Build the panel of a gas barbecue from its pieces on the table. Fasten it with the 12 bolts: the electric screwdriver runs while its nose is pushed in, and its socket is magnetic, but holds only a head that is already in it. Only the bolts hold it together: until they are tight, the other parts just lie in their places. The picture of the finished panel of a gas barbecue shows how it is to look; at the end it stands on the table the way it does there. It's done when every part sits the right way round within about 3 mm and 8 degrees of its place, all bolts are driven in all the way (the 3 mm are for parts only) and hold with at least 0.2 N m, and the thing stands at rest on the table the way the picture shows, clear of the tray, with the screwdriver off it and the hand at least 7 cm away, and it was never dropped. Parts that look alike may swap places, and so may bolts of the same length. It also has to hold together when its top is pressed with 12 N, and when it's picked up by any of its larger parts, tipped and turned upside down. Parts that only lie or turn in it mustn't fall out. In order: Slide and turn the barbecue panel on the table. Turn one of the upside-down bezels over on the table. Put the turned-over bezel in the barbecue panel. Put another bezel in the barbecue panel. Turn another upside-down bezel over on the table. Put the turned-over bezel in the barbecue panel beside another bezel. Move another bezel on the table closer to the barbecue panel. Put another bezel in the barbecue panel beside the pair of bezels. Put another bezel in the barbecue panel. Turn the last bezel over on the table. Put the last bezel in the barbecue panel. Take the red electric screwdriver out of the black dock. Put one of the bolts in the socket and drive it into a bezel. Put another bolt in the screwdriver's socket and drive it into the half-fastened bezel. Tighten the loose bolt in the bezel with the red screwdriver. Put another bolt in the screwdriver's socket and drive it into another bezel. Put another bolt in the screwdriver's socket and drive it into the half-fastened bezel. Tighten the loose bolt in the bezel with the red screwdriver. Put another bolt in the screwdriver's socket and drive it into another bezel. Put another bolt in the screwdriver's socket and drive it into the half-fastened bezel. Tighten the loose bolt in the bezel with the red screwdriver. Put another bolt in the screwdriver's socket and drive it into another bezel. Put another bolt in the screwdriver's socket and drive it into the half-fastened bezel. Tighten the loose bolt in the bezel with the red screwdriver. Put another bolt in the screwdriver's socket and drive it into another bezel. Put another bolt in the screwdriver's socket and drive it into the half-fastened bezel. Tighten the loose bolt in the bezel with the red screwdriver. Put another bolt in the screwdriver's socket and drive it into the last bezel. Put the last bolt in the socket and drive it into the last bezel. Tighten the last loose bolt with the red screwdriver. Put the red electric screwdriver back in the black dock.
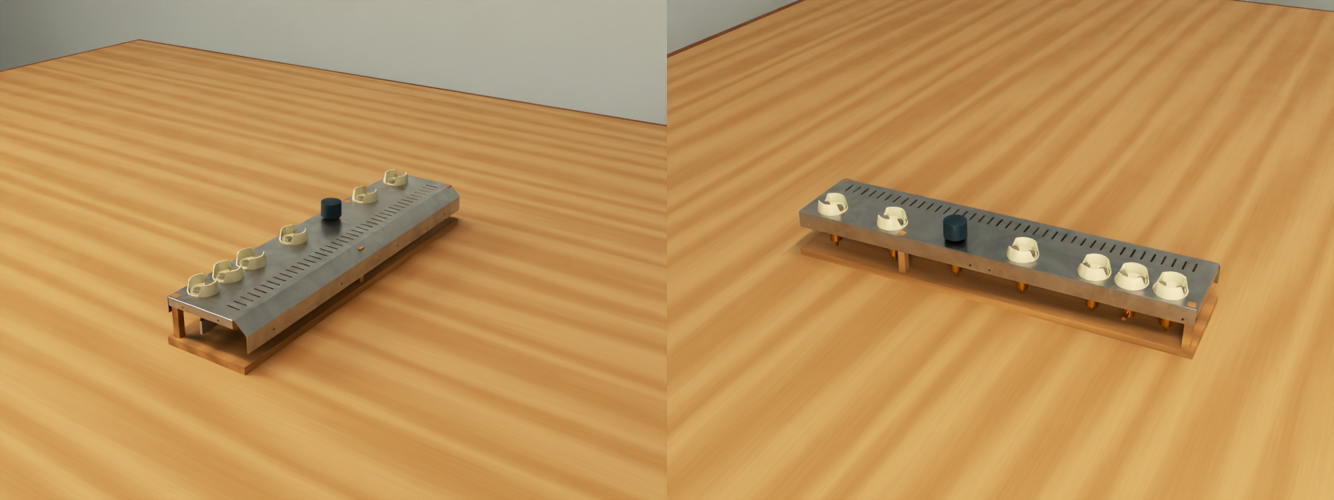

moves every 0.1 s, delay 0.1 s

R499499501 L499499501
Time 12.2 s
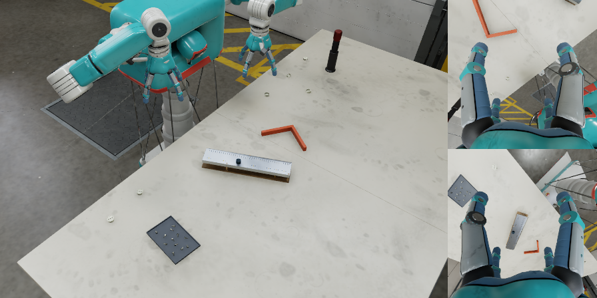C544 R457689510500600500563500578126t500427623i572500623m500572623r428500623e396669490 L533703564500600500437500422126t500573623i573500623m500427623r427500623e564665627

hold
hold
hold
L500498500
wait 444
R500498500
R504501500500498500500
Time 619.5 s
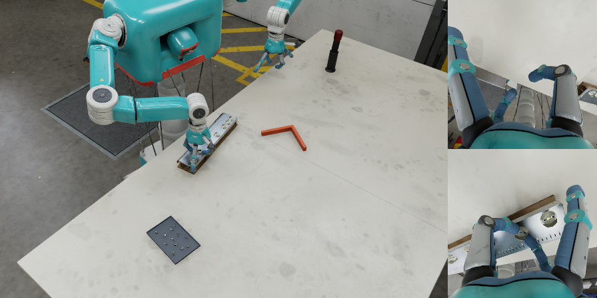C544 R482763514500600501402500522016t500485610i583500618m500514610r415500616e411699502 L554738617500600500556500417030t500522611i596500608m500478611r407500612e581675684

hold
hold
hold
hold
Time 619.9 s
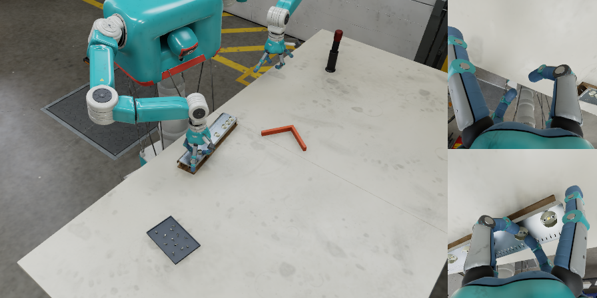C544 R482763514500600502402499522016t500485610i583500618m500514610r416500617e411699502 L554738617500600500556500417030t500522611i596500608m500478611r407500612e581675684

hold
hold
Rt500502500r501500501
hold
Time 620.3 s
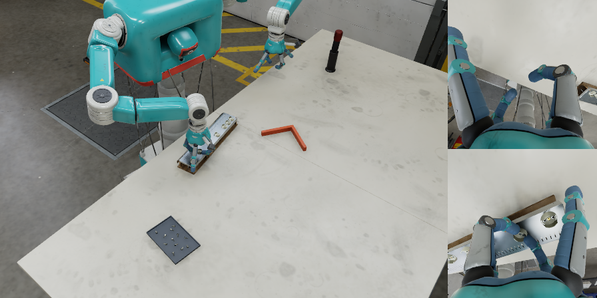C544 R482763514500600502402499522013t500485609i583500619m500512609r415500616e411699502 L554738617500600500556500417030t500522611i596500608m500478611r407500612e581675684

hold
R500500500m500498500
R500499500
R500498500t500502499
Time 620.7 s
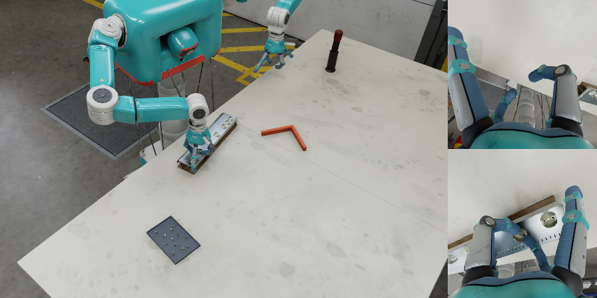C544 R482763514500600501402499522012t500486610i583500619m500512609r415500617e411699502 L554738617500600500556500417030t500522611i596500608m500478611r407500612e581675684

R500498500
Rt500502499
R500498500m500498499
Rt500502500
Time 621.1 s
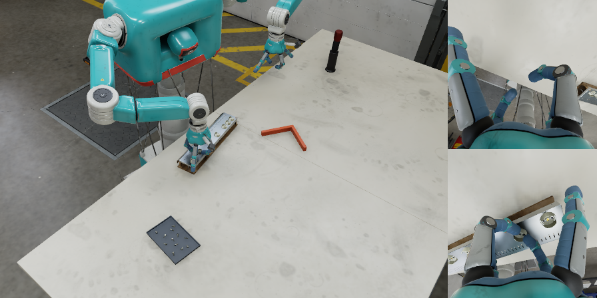C544 R482763514499600501402499522010t500487610i583500619m500511609r416500617e411699502 L554738617500600500556500417030t500522611i596500608m500478611r407500612e581675684

hold
hold
Rt500502499
Rm500499500
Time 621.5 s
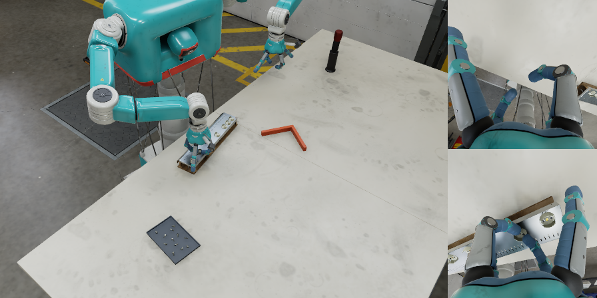C544 R482762513500600501402499522009t500488610i582500619m500510609r416500617e411699502 L554738617500600500556500417030t500522611i596500608m500478611r407500612e581675684

hold
hold
hold
hold
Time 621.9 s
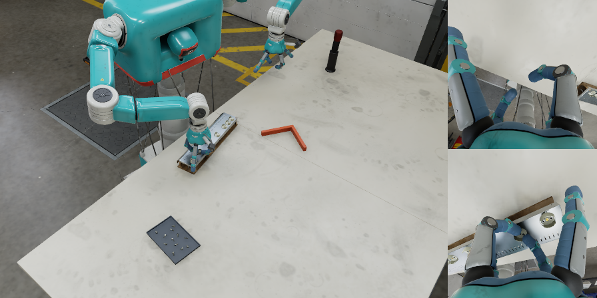C544 R482763513500600501402499522008t500488610i582500619m500510609r416500617e411699502 L554738617500600500556500417030t500522611i596500608m500478611r407500612e581675684

hold
hold
hold
Rm500499500
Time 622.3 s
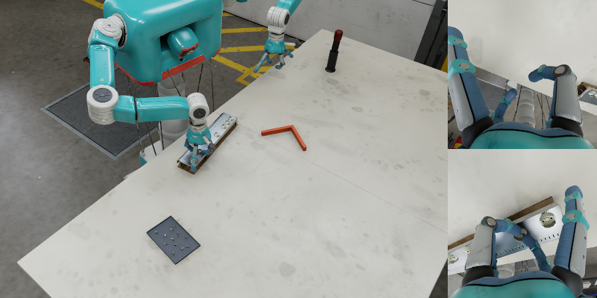C544 R482762513500600501402499522008t500488610i582500619m500510609r416500617e411699502 L554738617500600500556500417030t500522611i596500608m500478611r407500612e581675684

hold
hold
hold
hold
